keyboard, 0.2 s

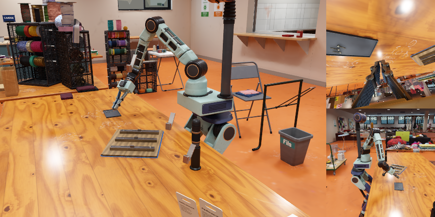R -310 546 1719, -42 70 -58, 81 0 -58, 6. Base. Camera 620, -1 31 95, 100 2 0

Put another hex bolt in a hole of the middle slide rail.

> d5 r2 s45 i5 q4 l4
